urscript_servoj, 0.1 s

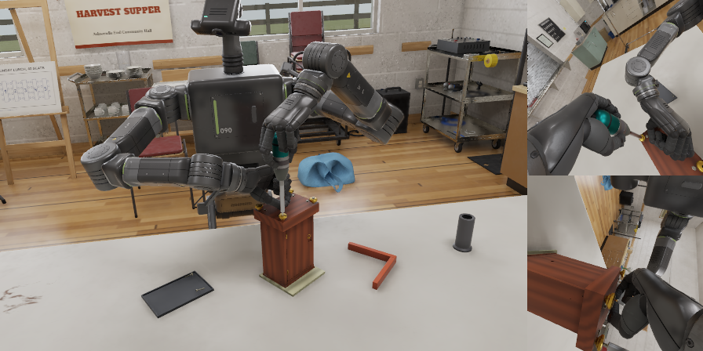R joints 79 26 -76 88 130 -55 -134, 475 86 202, 37 78 -50, -91 42 -1, 0, tips 17 37 106, 18 57 108, 6 44 74, -10 40 66, -21 39 59. L joints 88 25 -48 88 83 -90 -3, 529 58 338, 3 -4 -100, -50 86 -4, 27, tips 16 -27 124, 24 -69 125, 6 -70 125, -11 -42 56, -22 -42 51. Torso joints 246. Base. Camera 1331 -71 654, -91 10 -40, 13 99 -5
servoj([1.3793, 0.4596, -1.3202, 1.5302, 2.2774, -0.9629, -2.3387]) # right
rq_move(255) # right
set_thumb([0.017, 0.037, 0.106]) # right
set_index([0.018, 0.057, 0.108]) # right
set_middle([0.006, 0.044, 0.074]) # right
set_ring([-0.010, 0.040, 0.066]) # right
set_little([-0.021, 0.039, 0.059]) # right
servoj([1.5396, 0.4417, -0.8296, 1.5288, 1.4408, -1.5649, -0.0498]) # left
rq_move(182) # left
set_thumb([0.016, -0.027, 0.124]) # left
set_index([0.024, -0.069, 0.125]) # left
set_middle([0.006, -0.070, 0.125]) # left
set_ring([-0.011, -0.042, 0.056]) # left
set_little([-0.022, -0.042, 0.051]) # left
set_torso([0.246])
set_base([0.000, 0.000, 0.0000])

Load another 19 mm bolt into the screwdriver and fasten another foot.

set_thumb([0.018, 0.038, 0.106]) # right
set_index([0.019, 0.056, 0.107]) # right
set_middle([0.006, 0.044, 0.073]) # right
servoj([1.5404, 0.4416, -0.8292, 1.5286, 1.4410, -1.5651, -0.0496]) # left
rq_move(223) # left
set_thumb([0.017, -0.042, 0.120]) # left
set_index([0.023, -0.063, 0.124]) # left
set_middle([0.006, -0.063, 0.122]) # left
set_ring([-0.011, -0.043, 0.056]) # left
set_little([-0.021, -0.041, 0.052]) # left
set_base([0.000, 0.000, -0.0002])
